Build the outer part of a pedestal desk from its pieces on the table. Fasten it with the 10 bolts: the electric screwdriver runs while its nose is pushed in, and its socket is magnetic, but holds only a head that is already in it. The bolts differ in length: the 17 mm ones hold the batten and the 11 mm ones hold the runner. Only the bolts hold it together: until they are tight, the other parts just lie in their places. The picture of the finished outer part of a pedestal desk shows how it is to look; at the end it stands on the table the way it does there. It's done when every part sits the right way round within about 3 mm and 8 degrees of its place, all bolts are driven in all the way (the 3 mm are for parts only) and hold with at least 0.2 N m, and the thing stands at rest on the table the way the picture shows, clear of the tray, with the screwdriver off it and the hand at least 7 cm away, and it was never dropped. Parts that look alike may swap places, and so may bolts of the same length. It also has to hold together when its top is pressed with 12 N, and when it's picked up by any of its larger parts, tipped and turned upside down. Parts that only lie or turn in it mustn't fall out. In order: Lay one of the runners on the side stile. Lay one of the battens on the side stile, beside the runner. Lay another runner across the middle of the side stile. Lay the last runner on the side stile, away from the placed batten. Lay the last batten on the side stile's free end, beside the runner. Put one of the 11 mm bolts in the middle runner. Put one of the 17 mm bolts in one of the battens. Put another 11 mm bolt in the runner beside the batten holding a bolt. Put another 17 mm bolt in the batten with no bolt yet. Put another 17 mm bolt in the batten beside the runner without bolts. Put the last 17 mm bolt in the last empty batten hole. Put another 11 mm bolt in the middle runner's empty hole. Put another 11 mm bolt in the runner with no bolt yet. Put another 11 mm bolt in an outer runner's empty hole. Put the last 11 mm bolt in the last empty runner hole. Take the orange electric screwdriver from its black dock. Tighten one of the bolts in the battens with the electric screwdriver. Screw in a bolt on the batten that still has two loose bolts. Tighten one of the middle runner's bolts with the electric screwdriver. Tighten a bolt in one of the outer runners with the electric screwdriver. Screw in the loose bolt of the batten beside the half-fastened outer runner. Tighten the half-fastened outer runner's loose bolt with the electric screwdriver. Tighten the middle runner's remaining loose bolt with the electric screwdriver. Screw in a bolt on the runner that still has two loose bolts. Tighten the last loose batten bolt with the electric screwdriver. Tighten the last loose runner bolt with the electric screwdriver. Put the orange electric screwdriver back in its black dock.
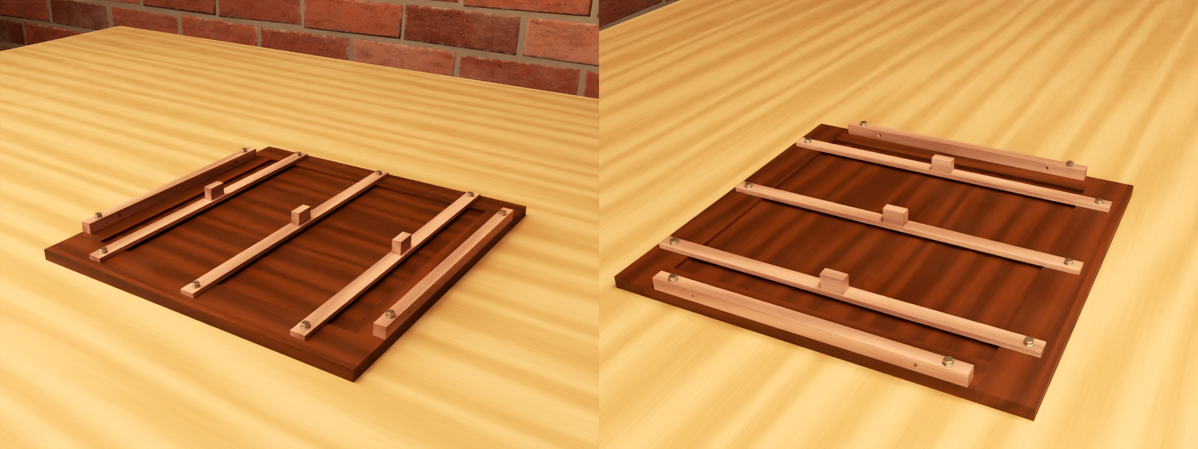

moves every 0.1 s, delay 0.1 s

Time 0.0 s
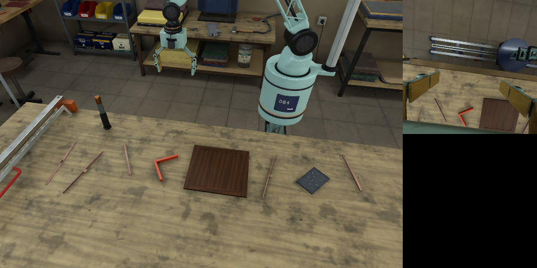C545 R464702575499600500598500482176e535524579

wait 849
R500500500500500500460
R498499497500500500460
R494498493501500501460
R486499484502501501500
R478502474503502502460
R471506466505505502460
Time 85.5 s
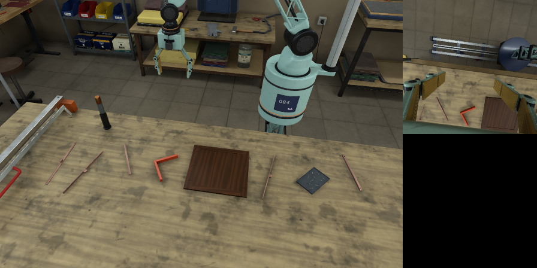C545 R458702568498600502598502480135e533525574

R468508462506508503460
R466510459507510505460
R467512458507511506460
R467513458507512508460
R465513459507512510460
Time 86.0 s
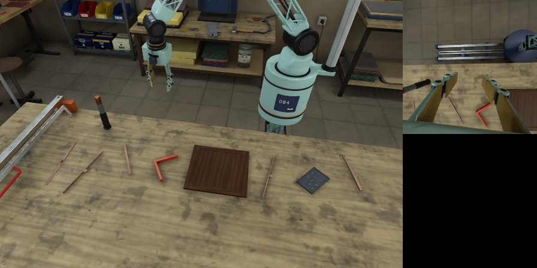C545 R441707546494599516592512462066e522537555

R465511460506512511466
R465512459505512512500
R466513460504512513500
R465515460504512514500
R464515460503512515500
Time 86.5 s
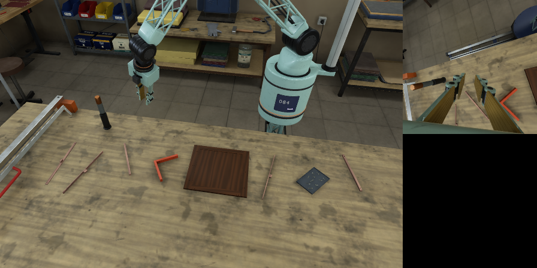C545 R422714525482594528577532444032e514552535

R464514460502512516500
R466513461501512517500
R467513464501511518500
R467515465500511518500
R468515466499510518500
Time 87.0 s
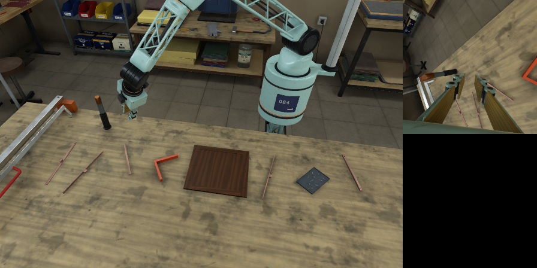C545 R404721504466586537550550430032e509570517

R469515467498510518500
R470514467497509519500
R471514469496509519500
R472515470495508519500
R473516471494508519500
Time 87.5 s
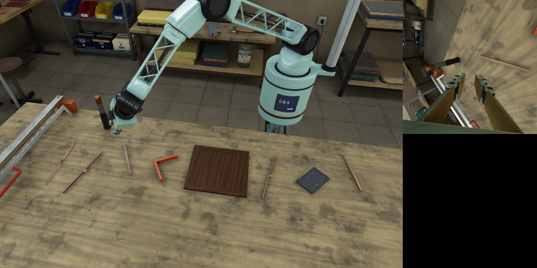C545 R388729487450576541519556420032e505589503

R473516473494508519500
R474516474494507519500
R474517474493506519500
R476518475492506519500
R477519476491505518500
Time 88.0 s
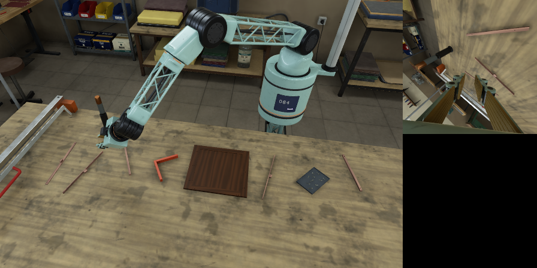C545 R375738473436564543489547413032e503610492

R477522479491505518500
R477522482491505518500
R478524484490504518500
R480525485490503518500
R482530488489503518500
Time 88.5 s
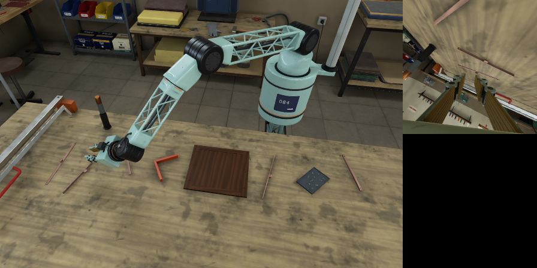C545 R364749463424551541467525409032e501635486

R482536491489503517500
R481540496490502515500
R481543498492501513500
R484538501495500510500
R488529502
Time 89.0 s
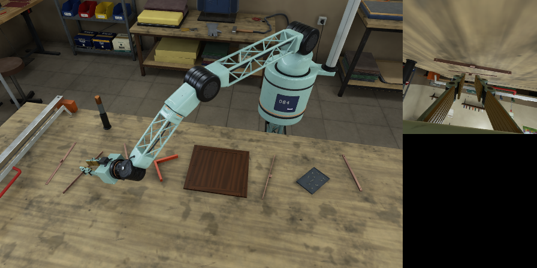C545 R355770460417540540457502410032e500667485

R492519503499498503500
R495512503
R497507502
R499502501500498501500
R500501500
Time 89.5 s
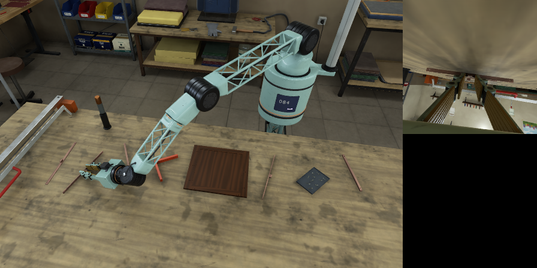C545 R352776461416537539458500409032e499675486

hold
hold
hold
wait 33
R499500501
R498500502500500500468
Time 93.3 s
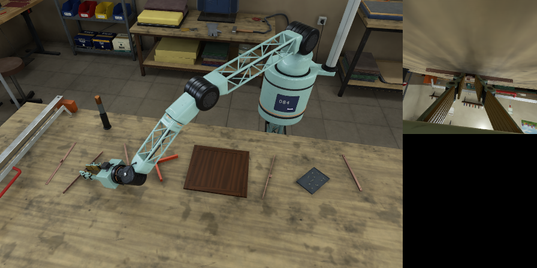C545 R352776461415537538459500409032e499674487

hold
hold
hold
hold
hold
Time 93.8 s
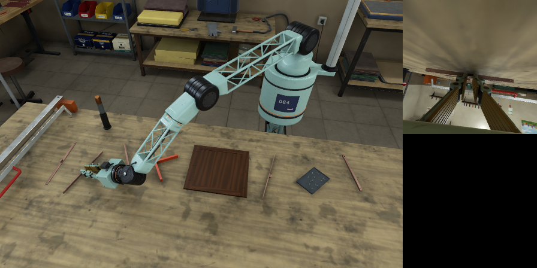C545 R352776461415537538459500409016e499674487

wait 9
R499495500
R500488500500500499500
R507478500499502496500
R515471499498504492500
R525473497496506487500
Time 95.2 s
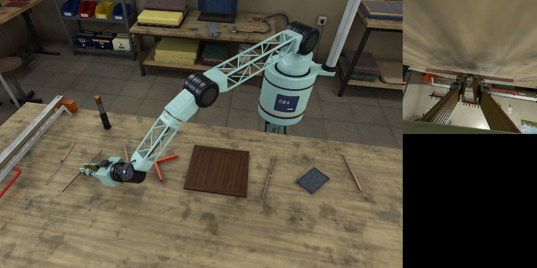C545 R353769461416539538459500409016e499661486

R533479497493508482500
R534484497491508481500
R532487498490508481500
R529490499489508481500
R529492499489508482500
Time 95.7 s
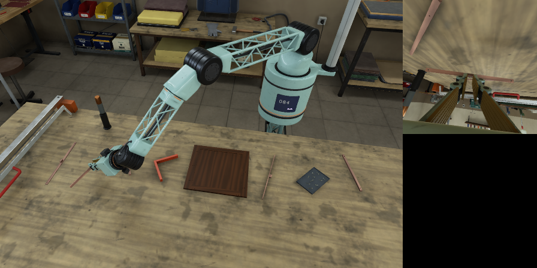C545 R368760459431561539451500413016e501638485

R530493499488507482500
R531494499487506482500
R530494499487506482500
R530495499486506483500
R531497499486506483500
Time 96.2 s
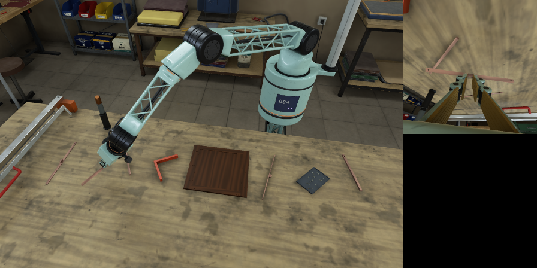C545 R385756459457586528441497419016e500616493

R532497499485506484500
R532498498485506484500
R532499499485506484500
R532498498484506484500
R533500499484506485500
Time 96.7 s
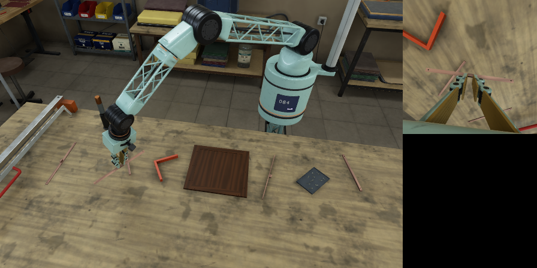C545 R402755458481598508432493427016e498602503

R535500498484507485500
R536501498484508486500
R537501499484508487500
R538501499484509487500
R538501499485510487500
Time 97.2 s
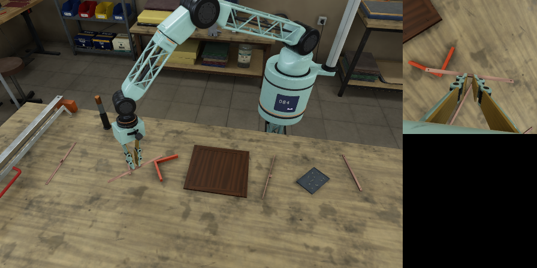C545 R422756457500599483421490440016e497591514

R539501499486511487500
R541501498487512488500
R542499497487512489500
R545501496488513490500
R546503496490514491500
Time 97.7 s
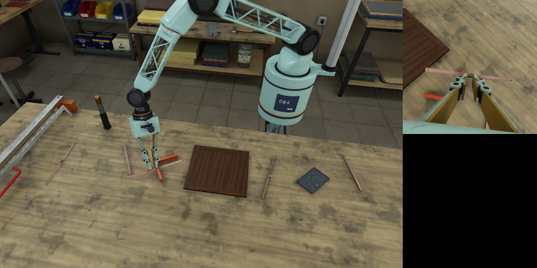C545 R444756456510591460408493461016e498583521

R549503495492514492500
R551503495493514492500
R553503494496514493500
R552503494498513495500
R551504493501512496500
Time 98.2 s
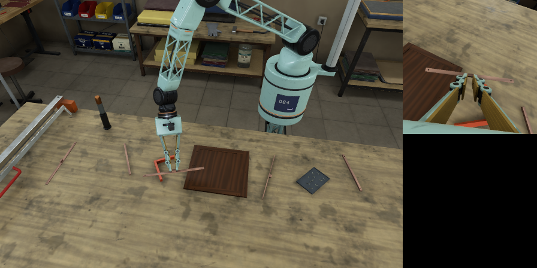C545 R467757454508584447401500486016e502577520

R550504494502511497500
R550504495504510499500
R550504495506509500500
R549505495508508500500
R548508494508506501500
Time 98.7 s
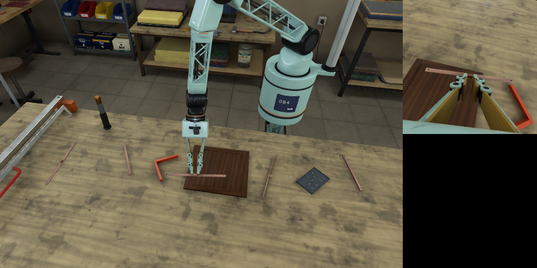C545 R497760450497587450400502510016e518570503

R547513493508504501500
R543517493508503500500
R530520495507502499500
R516521497
R506517499502500499500
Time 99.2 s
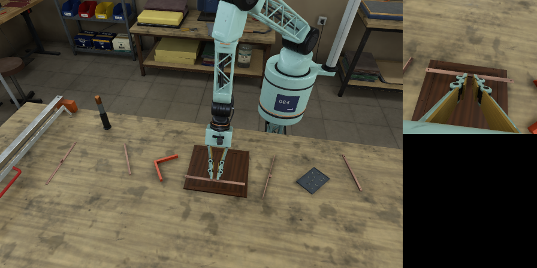C545 R517768447493592462401499517016e530573486

R501511500
hold
R499501500
hold
hold
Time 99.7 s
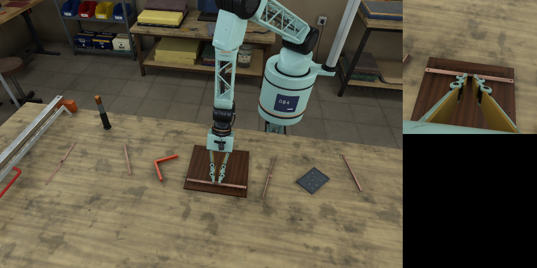C545 R518772447494593463401500517016e529576484

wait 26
R501501501
R501503501
R501504501
R500505500
R500506500
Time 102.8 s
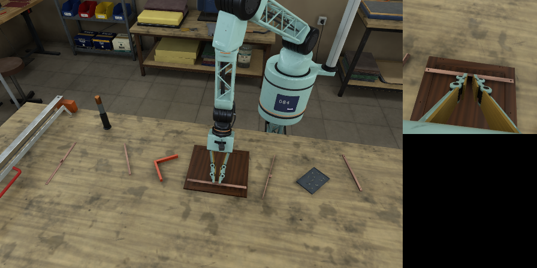C545 R518773448494593463401500517016e529577484

R500507500500500500500
R500506500
R500505500
hold
hold
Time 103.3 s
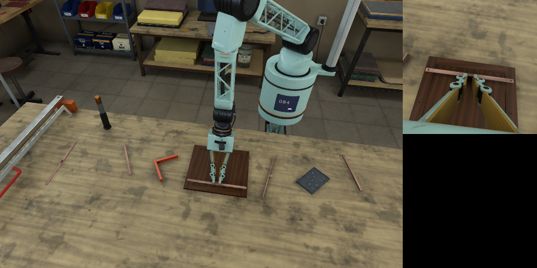C545 R518773448494592462401500517016e528577484

hold
hold
hold
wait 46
R500504500
R500502500
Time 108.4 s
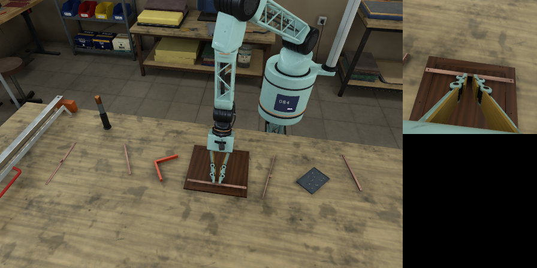C545 R518773448493592462401500516016e528577484

R500501500501500500515
R500501500501500500511
hold
hold
R500500500
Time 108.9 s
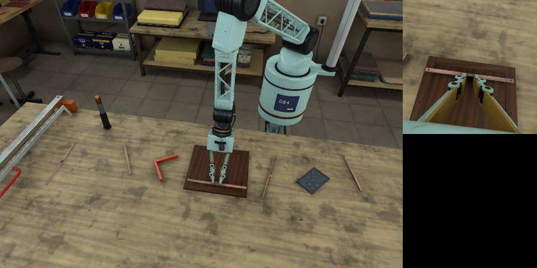C545 R518774448494593463401500516028e529577484

hold
R500499500
R500494500
R500486501499500500500
R500475501498501499503
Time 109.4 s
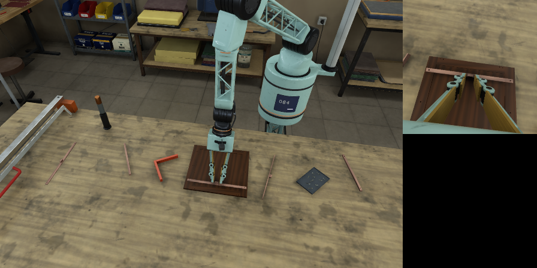C545 R518771448493593463401500516028e530575485

R500467501496502498500
R499464501494502494500
R498466500493503491495
R497468499493503488500
R497469498494502488500
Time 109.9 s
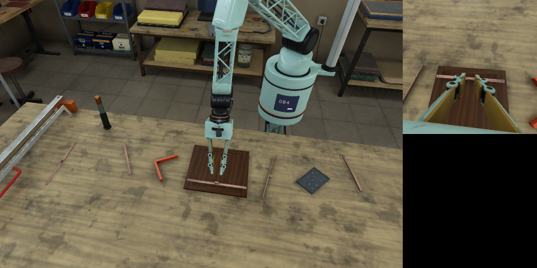C545 R518752448501589454403512522026e530561498

R495470498495501488500
R495471496496500488500
R495473496498498489500
R494474495499497490500
R494473493501497491500
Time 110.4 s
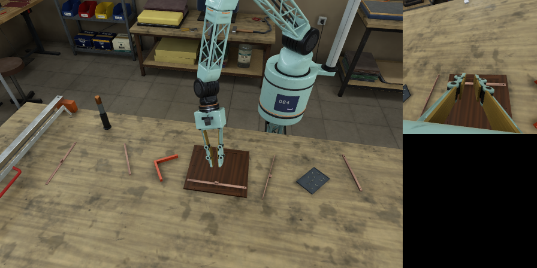C545 R515738446515585450407529521026e529553508

R493473492504496493500
R492474489506494496500
R490475487508494498500
R489477484510494500500
R489478482511494503500
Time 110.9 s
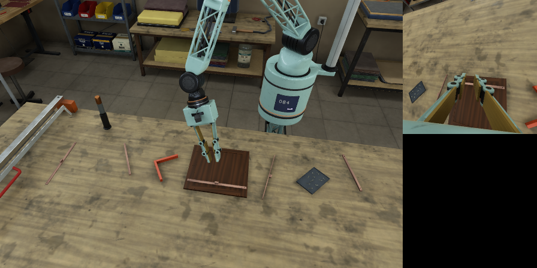C545 R510723440526589463407534516026e535547510

R489480481512495506500
R489481481514496508500
R489483481514497510500
R488485481514498512500
R490488481513498513500
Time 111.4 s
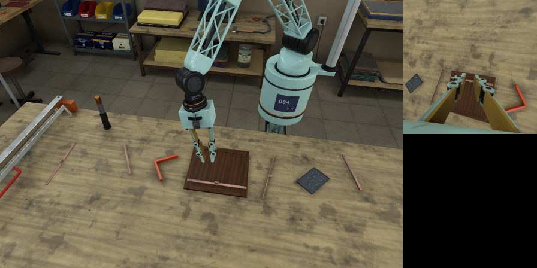C545 R505713432518597484403520516026e545544503

R491490481511499514500
R494495485508500511500
R496498491505500507500
R498501495502500504500
hold
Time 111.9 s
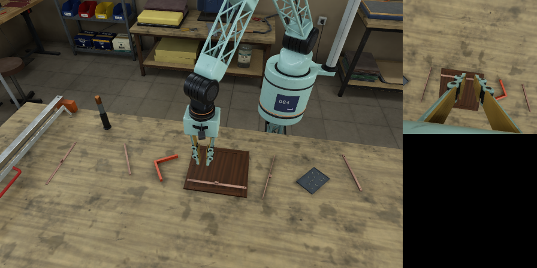C545 R501710424501600500401501517026e554546493

hold
R500500500
hold
B500501502
B500506511
B500514523
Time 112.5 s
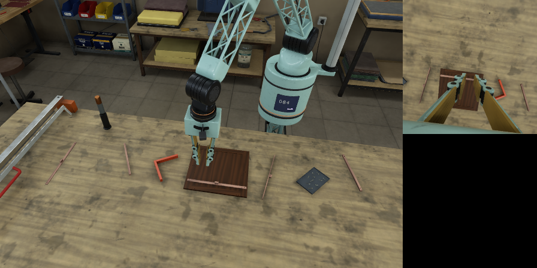C545 R502710424500600499401500516026e556545492

B500522536
B501529548
B502534558
B504539566
B507543572
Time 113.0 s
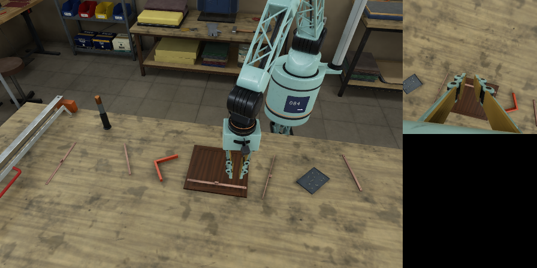C545 R546710402501600500400501499026e592546477

B509545575
B512545577
B515544576
B516541573
B516536567
